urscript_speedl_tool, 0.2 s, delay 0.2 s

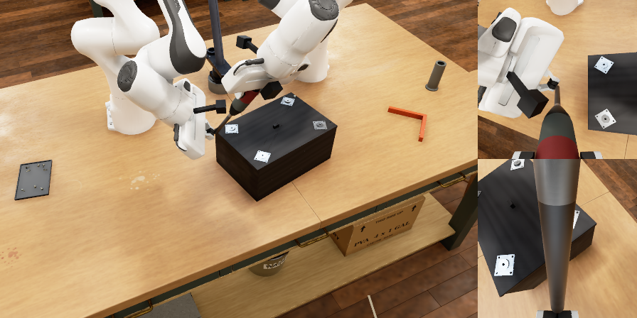R -76 764 855, 60 78 19, 3 22 -97, 2. L 24 610 826, -48 86 19, 74 29 61, 35. Camera 998, 0 71 70, 100 0 0

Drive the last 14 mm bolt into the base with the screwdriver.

speedl(in_tool([0.000, 0.000, 0.000, 0.00, 0.03, 0.00]), a=5) # right
rq_move(202) # right
speedl(in_tool([0.000, 0.000, 0.000, 0.00, 0.00, 0.00]), a=5) # left
rq_move(254) # left
